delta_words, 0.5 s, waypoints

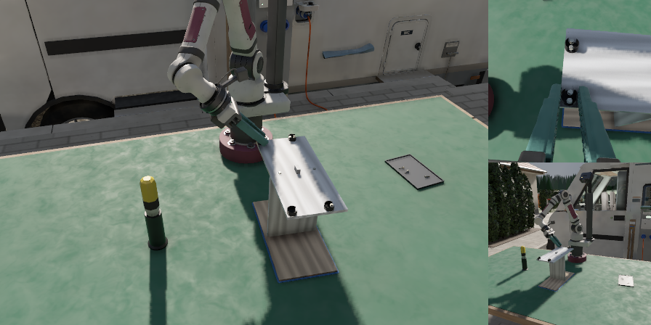R 41 533 850, 68 72 15, 19 2 -98, 19. Camera 745, 0 58 81, 100 0 0

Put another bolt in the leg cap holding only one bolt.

R open 10
